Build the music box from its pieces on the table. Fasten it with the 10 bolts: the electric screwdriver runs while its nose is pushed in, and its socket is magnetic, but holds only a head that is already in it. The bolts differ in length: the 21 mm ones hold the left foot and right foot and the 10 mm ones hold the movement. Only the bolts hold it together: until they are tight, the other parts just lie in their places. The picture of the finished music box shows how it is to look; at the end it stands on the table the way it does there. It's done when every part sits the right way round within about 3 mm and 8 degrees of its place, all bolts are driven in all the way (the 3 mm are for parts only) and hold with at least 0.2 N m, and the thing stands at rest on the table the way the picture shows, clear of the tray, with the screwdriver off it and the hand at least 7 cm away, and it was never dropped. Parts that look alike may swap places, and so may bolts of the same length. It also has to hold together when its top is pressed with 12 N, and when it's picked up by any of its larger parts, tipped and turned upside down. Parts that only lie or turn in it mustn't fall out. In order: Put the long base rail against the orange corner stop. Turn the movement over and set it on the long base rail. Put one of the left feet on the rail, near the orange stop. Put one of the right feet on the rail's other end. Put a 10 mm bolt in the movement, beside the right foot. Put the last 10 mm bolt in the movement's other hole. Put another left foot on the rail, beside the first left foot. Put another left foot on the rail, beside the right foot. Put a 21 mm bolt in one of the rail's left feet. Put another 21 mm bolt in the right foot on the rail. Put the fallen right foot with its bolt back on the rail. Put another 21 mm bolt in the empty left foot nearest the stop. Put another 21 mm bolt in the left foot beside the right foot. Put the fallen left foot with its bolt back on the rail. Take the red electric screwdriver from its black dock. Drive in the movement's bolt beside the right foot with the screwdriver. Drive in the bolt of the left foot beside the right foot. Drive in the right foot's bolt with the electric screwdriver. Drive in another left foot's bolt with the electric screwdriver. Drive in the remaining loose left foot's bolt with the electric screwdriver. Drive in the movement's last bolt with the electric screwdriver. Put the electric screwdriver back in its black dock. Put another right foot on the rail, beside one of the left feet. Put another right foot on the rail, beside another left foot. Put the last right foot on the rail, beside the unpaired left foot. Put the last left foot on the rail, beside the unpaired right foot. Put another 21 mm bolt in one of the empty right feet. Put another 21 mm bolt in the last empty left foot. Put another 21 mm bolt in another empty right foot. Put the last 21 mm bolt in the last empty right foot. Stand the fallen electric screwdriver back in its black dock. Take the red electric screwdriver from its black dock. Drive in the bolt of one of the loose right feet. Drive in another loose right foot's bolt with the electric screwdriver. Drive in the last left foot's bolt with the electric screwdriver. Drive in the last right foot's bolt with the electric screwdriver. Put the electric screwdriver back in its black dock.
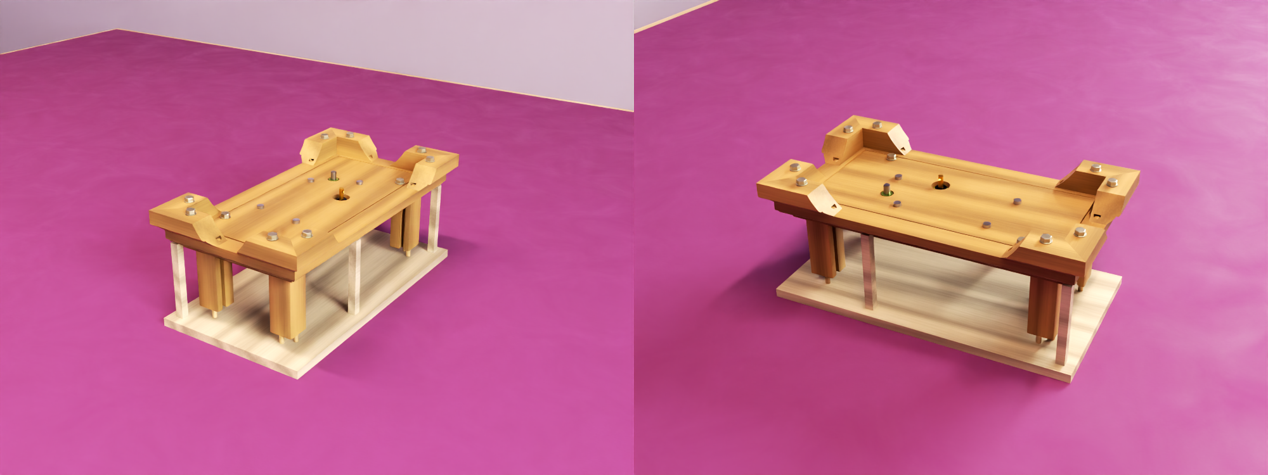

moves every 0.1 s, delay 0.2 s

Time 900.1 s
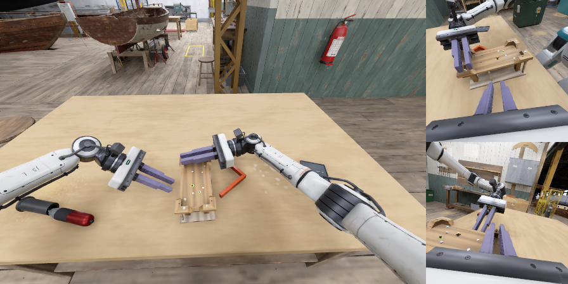C544 R468608337403509479479496598014e568588286 L460623320576564497495501400020e372568257

hold
hold
hold
hold
hold
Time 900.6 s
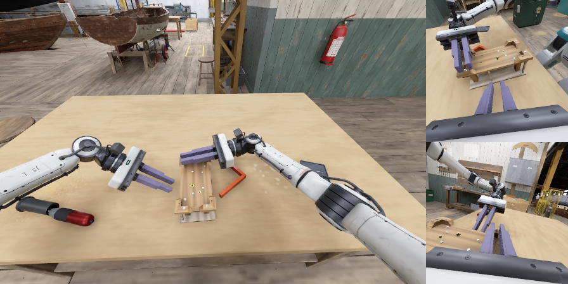C544 R468608337403509479479496598014e568588286 L460623320576564497495501400020e372568257

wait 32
R500499500
R500498500
R500497500
R500496500
R500494500
R500492500
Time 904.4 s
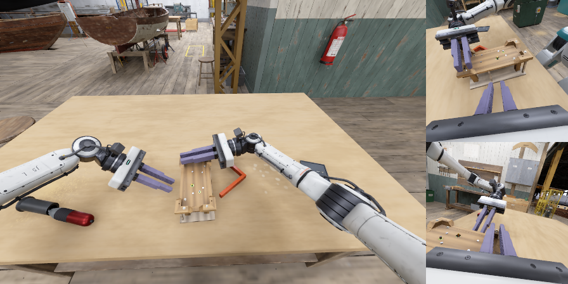C544 R468607337403509479479496598014e569588286 L460623320576564497495501400020e373568257

R501490500
R504488500500500499512
R511488499499500496500
R520490497498500492500
R530494496498499489500
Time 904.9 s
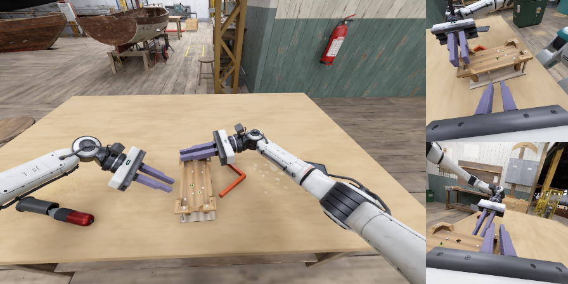C544 R469602337403511480479496598014e574586287 L460623320576564497495501400020e373568257

R538498495497499486500
R543500494496499484500
R545502493496499483500
R546503494496500483500e531473497
R546505493496500483500
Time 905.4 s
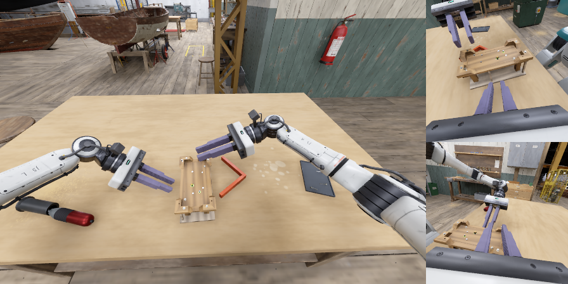C544 R488599335408533478479507598026e591576286 L460623320576564497494501400020e373568257

R546506494497501483500
R547507494497501482500
R547507494497501482500
R547508494498502483500
R547510495498502483500
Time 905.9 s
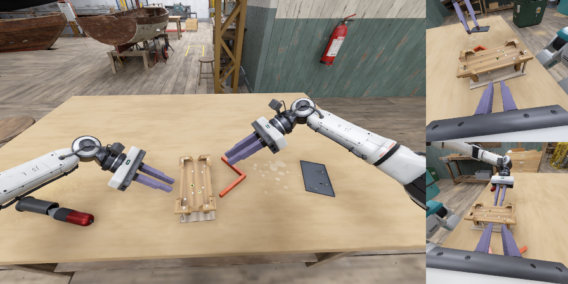C544 R514602331423560477486519597026e605563282 L460623320576564497494501400020e372568257

R548511495498502483500
R548513495498503482500
R548513495499503482500
R547514495499503483500
R547514495499504483500
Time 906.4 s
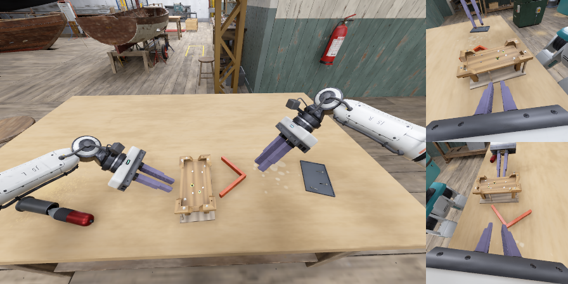C544 R540608329445581478499525597026e613556276 L460623320576564497495501400020e372568257

R548516494500504482500
R549516494501504482500
R549517494501504483500
R547517495501504484500e508493490
R544517495501504484500
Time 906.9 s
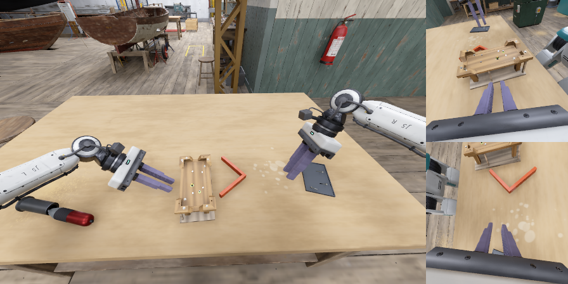C544 R567616326473594482514523596026e619553270 L460623320576564497495501400020e372568257

R537515497501504486500
R526511497501502490500
R516506498501501494500
R507503499
hold
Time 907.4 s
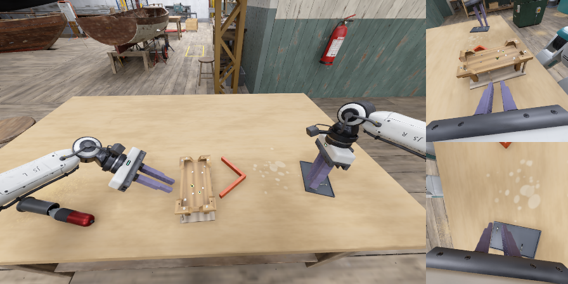C543 R593617325495599485524516596026e629545267 L466617320576564497495501400020e380561257

R500500500
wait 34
R500500500500500500486
hold
hold
hold
hold
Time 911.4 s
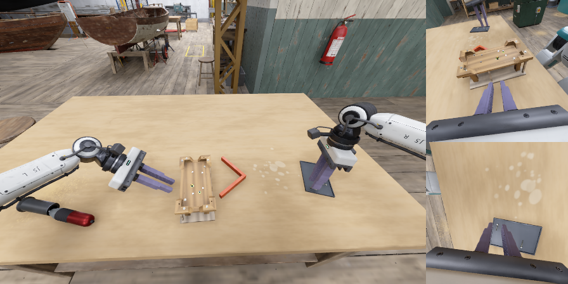C543 R594617325496599485524515596024e629545267 L466617320576564497495501400020e380561257

hold
R500501500
R500502500500501500500
R500504500
R500505499500501500500
R499507499500502500500
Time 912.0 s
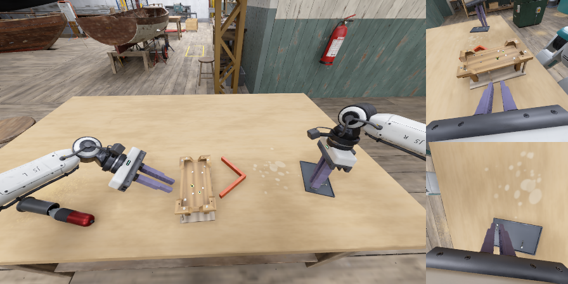C543 R594618325496599485525515596012e629545267 L466617320576564497495501400020e380561257

R500508500
R500507500
R500507500
R500506500
R500505500
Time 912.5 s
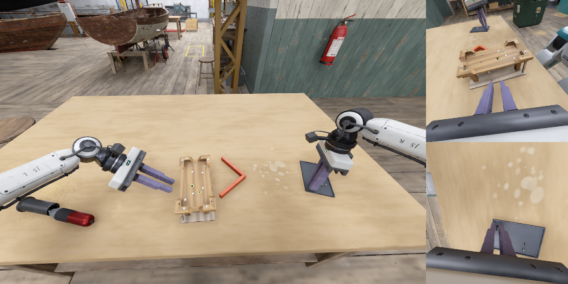C543 R594622324495599485527515595012e629546267 L466617320576564497495501400020e380561257

R500503500
R500502500
hold
hold
R500501500500500500489
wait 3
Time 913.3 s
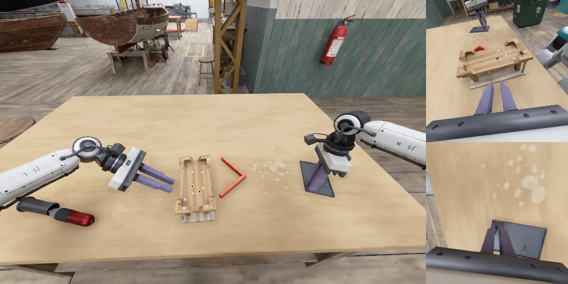C543 R594624324496599485527515595012e629547267 L466617320576564497495501400020e380561257

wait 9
R500500500
R500498500
R501498499
R503499499
R503500499
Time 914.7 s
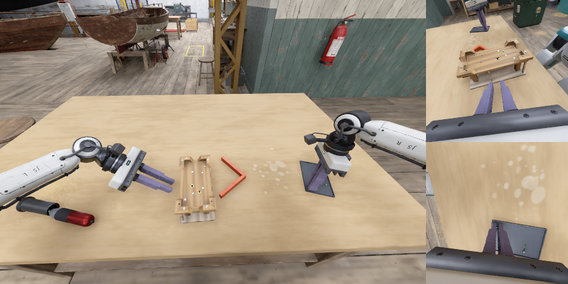C543 R594623324496599485527515595006e629546267 L466617320576564497495501400020e380561257

R503500499
R502500500
R501501500
hold
R500500500500500500515
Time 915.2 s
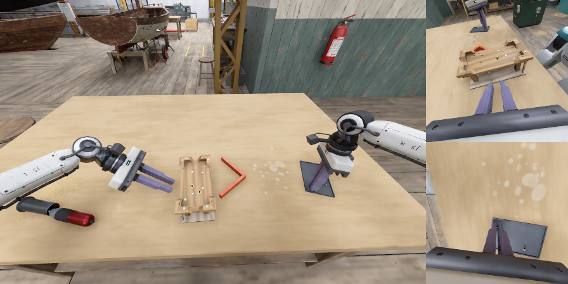C543 R595623324495599485527515595006e629546267 L466617320576564497495501400020e380561257

R500500500500500500506
hold
hold
hold
hold
hold
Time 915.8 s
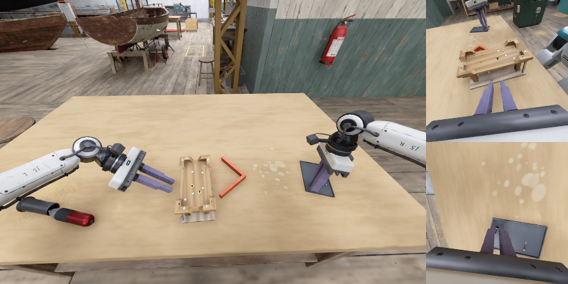C543 R595623324495599485527515595012e629546267 L466617320576564497495501400020e380561257

R498499501
R497499501
R496500501
R496501501
R497502501
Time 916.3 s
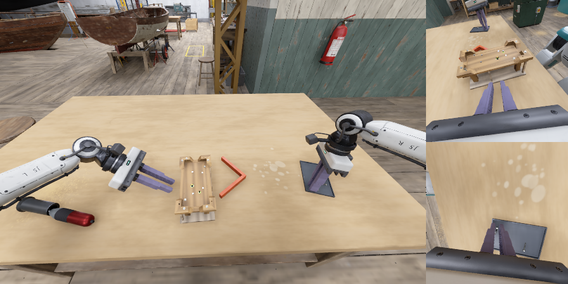C543 R594623324495599485527515595012e629546267 L466617320576564497495501400020e380561257

R499502501
R500502500
hold
R500501500500500500488
hold
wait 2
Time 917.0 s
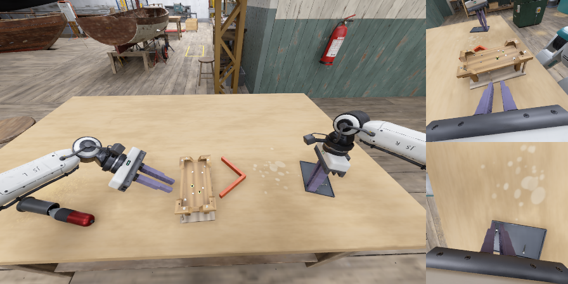C543 R593623325496599486527515595010e629547268 L466617320576564497495501400020e380561257

hold
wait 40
R500500500
R500496500
R500489500
R497483499499500502500
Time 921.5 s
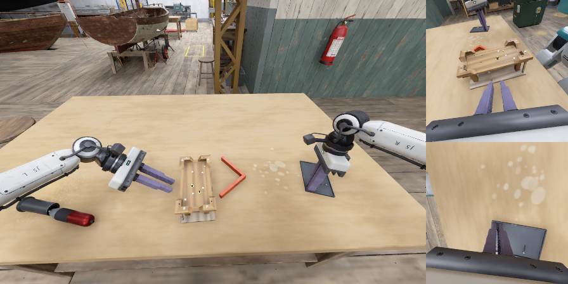C543 R593623325496599485527515595006e629547268 L466617320576564497495501400020e380561257

R488477498499499504500
R478474496499498507500
R466475493498497512500
R457478491498496516500
R453481490498495517500
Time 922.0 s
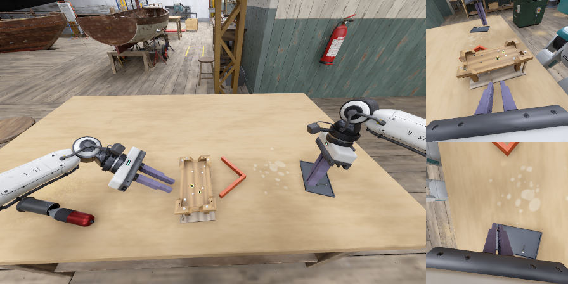C543 R584611323485597483522520595006e629544267 L466617320576564497495501400020e380561257

R451483489499495518500
R451483489499496518500e499501501
R452484489499496518500
R452485489500496518500
R452486489500497518500
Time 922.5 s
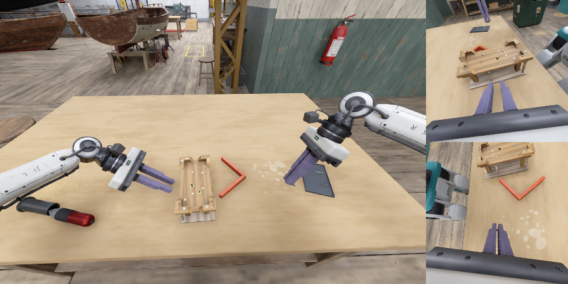C543 R558601317457587479506527596006e628545268 L466617320576564497495501400020e380561257

R452487490501497518500
R452488490501497519500
R452489490501497519500
R453490490502498518500e495512503
R453491490502498518500
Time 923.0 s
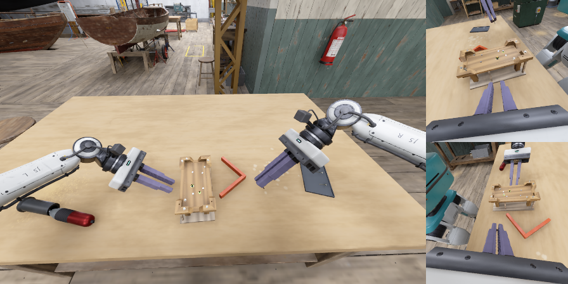C543 R532595311431568476491525596006e626552270 L466617320576564497495501400020e380561257

R454493490502498518500
R453494490503499518500
R453495490503500518500
R454497490503500518500
R455498491504500518500e483529502
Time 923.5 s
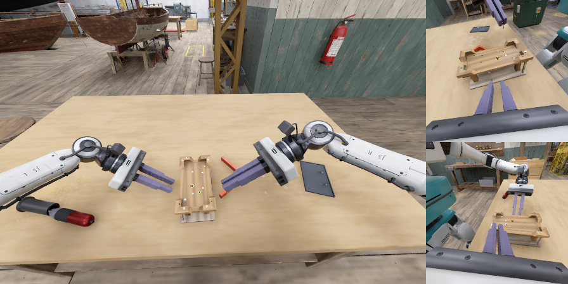C543 R506591305413543476481516597006e621562272 L466616320576564497495501400020e380561257

R456499491504500518500
R459501491503501517500
R466503492503501514500
R475506495502501510500
R486510498501501506500
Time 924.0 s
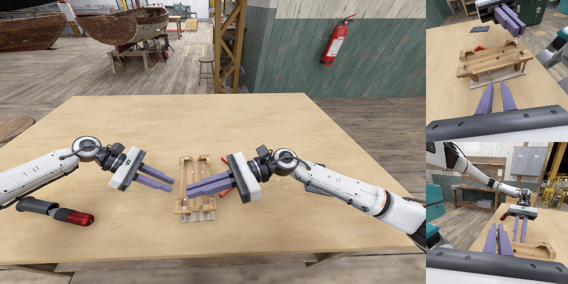C544 R476598299404515478478503598006e602586270 L460623320576564497495501400020e373568257

R494511499
R498508499
R499505500
hold
hold
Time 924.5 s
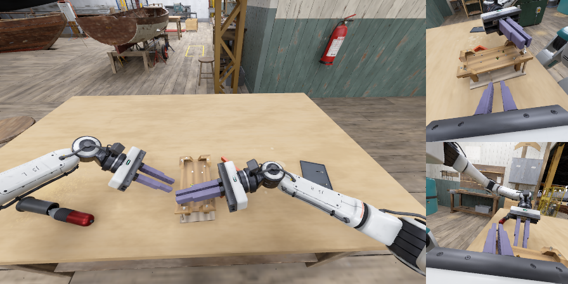C544 R472602298403510479479501598006e598592268 L460623320576564497495501400020e372568257

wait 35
R500501500
hold
R500502500499500500500
hold
R499502499499500500500
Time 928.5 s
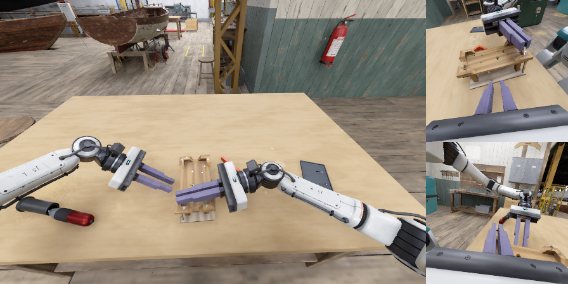C544 R472603298403510479479502598006e598592268 L460623320576564497495501400020e373568257

R499502500
R500502500
R500502500
R500503500
R500503500
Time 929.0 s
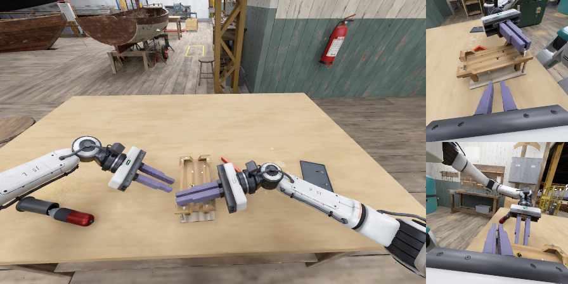C544 R472604298403510479479503598006e597592268 L460623320576564497495501400020e373568257

R500504500
hold
hold
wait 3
R500501500
R500499500
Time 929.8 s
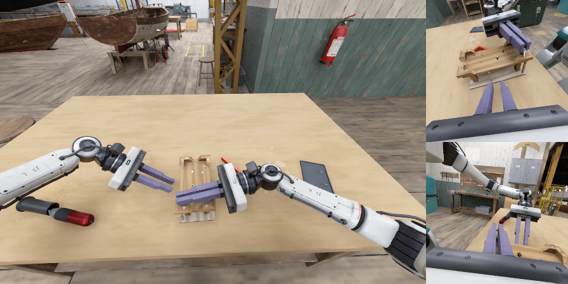C544 R472604298403509479479502598006e597593268 L460623320576564497495501400020e372568257

R500498501
hold
R500501500
R499502500
R499503500
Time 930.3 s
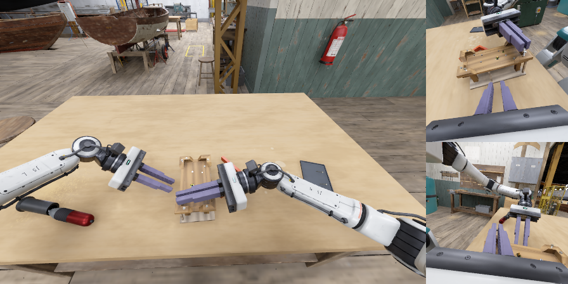C544 R472604298403510479479503598006e597592268 L460623320576564497494501400020e373568257

R500503500
hold
hold
hold
hold
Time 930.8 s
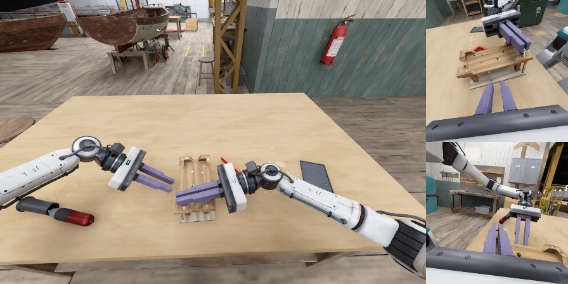C544 R472604298403509479479502598006e597593268 L460623320576564497495501400020e372568257

hold
R500501500
R500499500
R500498500
R501498500
hold
R501501500
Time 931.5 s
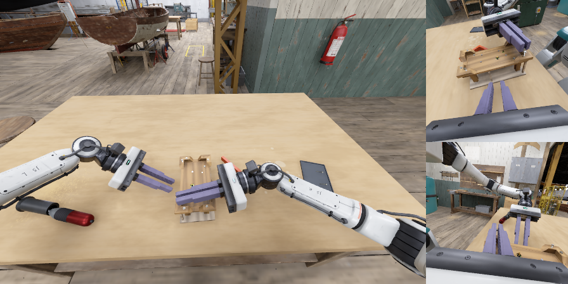C544 R472603298403510479479503598006e597592268 L460623320576564497495501400020e373568257

R500503500
R500503500
R500503500
hold
hold
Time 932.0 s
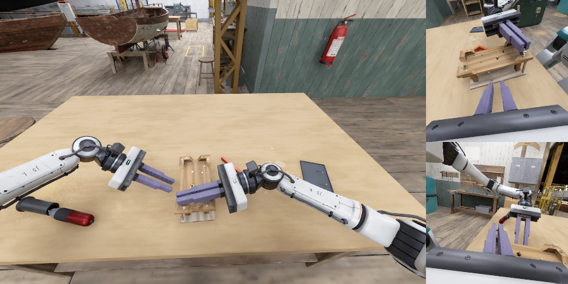C544 R472604298403509479479502598006e597592268 L460623320576564497494501400020e372568257

hold
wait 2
R499500500
R499498500
hold
R499499501
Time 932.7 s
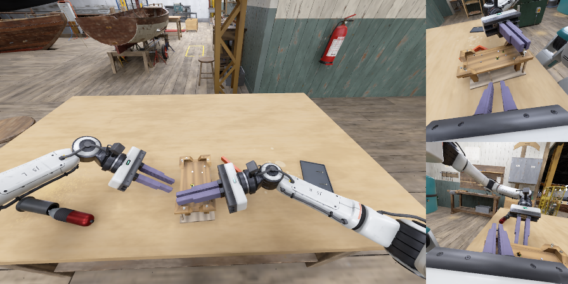C544 R472604298403510479479503598006e597592268 L460623320576564497495501400020e372568257

hold
R500502500
R500503500
R500503500
R500503500
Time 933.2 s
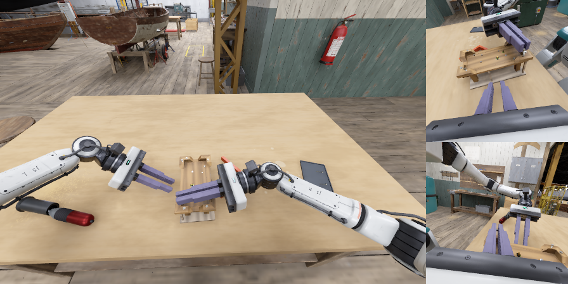C544 R472604299403509479479502598006e597592268 L460623320576564497494501400020e373568257

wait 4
R500502500
R500499500
R500498500
R499498499
R499500499
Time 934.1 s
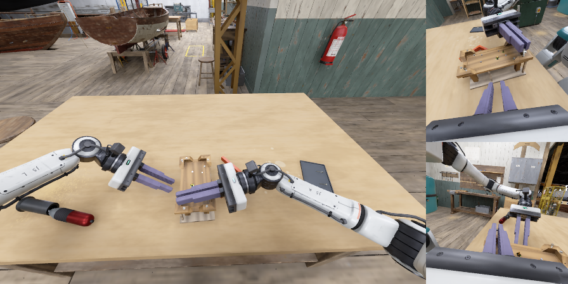C544 R472604299403510479479503598006e597592268 L460623320576564497495501400020e372568257

R500501500
R500502500
R500503500
R500503500
hold
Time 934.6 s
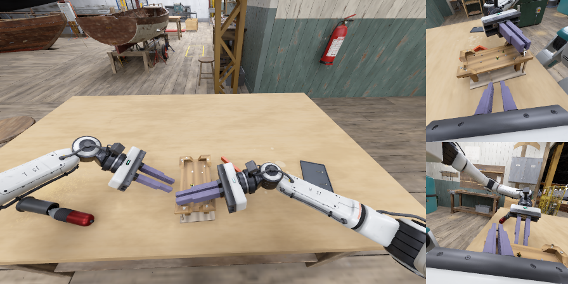C544 R472604298403510479479502598006e597593268 L460623320576564497494501400020e373568257

hold
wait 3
R500500500
R500498500
R501498500
hold
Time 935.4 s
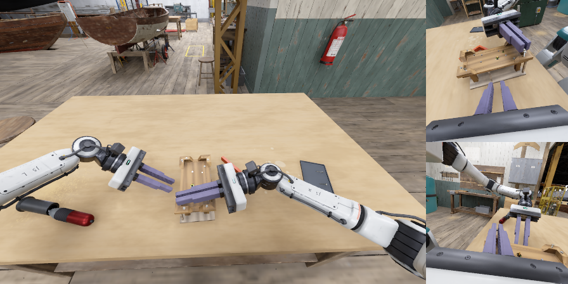C544 R472604298403510479479503598006e597592268 L460623320576564497495501400020e372568257

R501501500
R501502500
R500503500
R500503500
hold
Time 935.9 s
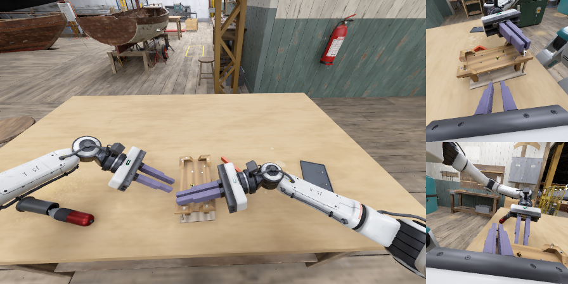C544 R472604298403510479479502598006e597592268 L460623320576564497494501400020e373568257

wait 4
R500502500
R500499500
R500498499
hold
hold
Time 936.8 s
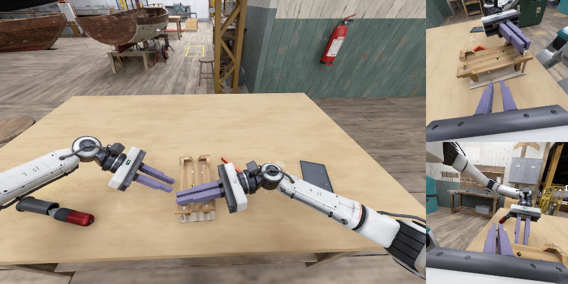C544 R472604298403510479479503598006e597592268 L460623320576564497495501400020e373568257

R499501500
R499503500
R500504500
hold
R500503500
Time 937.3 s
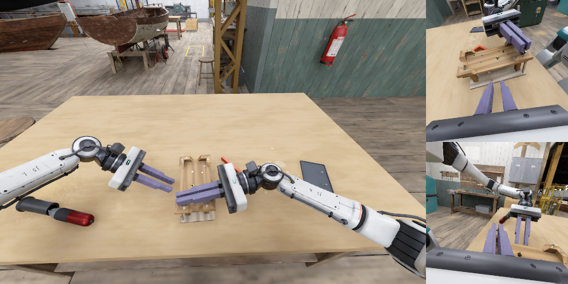C544 R472604298403509479479502598006e597593267 L460623320576564497494501400020e373568257

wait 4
R500500500
R500498500
R499498501
R498499501
R499501501
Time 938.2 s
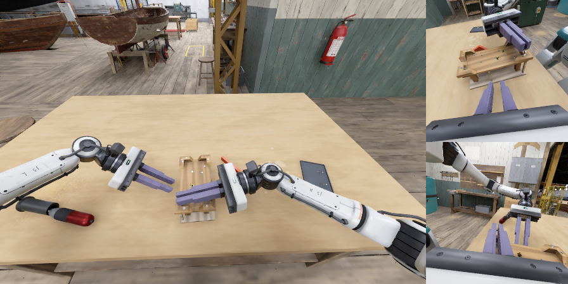C544 R472603298403510479479503598006e597592268 L460623320576564497495501400020e373568257

R500502500
R500503500e500498502
R500503500
hold
hold
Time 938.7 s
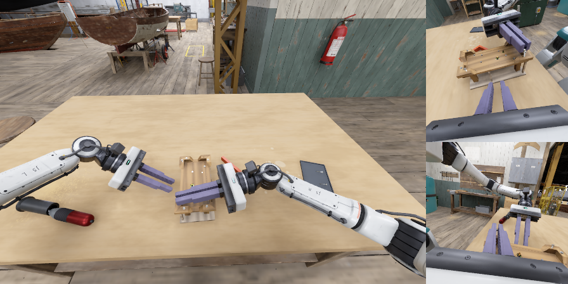C544 R471604298403509479479502598006e597592268 L460623320576564497495501400020e372568257

hold
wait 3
R500502500
R500501500
R500499500
R500497500
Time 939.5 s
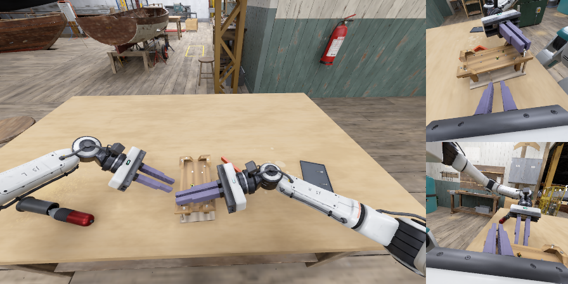C544 R472604298403509479479503598006e597592268 L460623320576564497495501400020e373568257

R500496500
hold
R500499500
hold
hold
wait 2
